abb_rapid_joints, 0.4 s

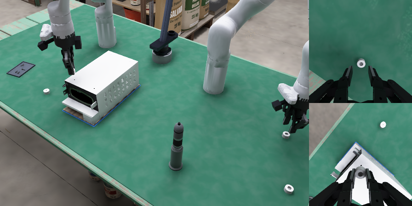R joints 32 34 3 81 -2 65 -73, 508 -67 194, 0 0 -100, -70 -71 0, 24. L joints -95 34 -29 118 28 35 92, 165 689 70, 0 -1 -100, -70 -71 0, 38. Camera 1078 749 826, -61 -45 -65, -60 80 1
T_ROB_R: MoveAbsJ [32.4,33.7,3.4,81.2,-2.0,65.1,-73.4], vmax, fine, tool0;
T_ROB_R: g_MoveTo 24.3;
T_ROB_L: MoveAbsJ [-94.5,34.3,-28.5,117.7,27.9,34.9,91.5], vmax, fine, tool0;
T_ROB_L: g_MoveTo 38.4;

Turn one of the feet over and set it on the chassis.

T_ROB_R: MoveAbsJ [32.4,34.2,3.4,81.9,-2.0,63.9,-73.4], vmax, fine, tool0;
T_ROB_R: g_MoveTo 0.0;
T_ROB_L: MoveAbsJ [-94.0,35.2,-27.6,117.9,28.7,33.6,91.0], vmax, fine, tool0;
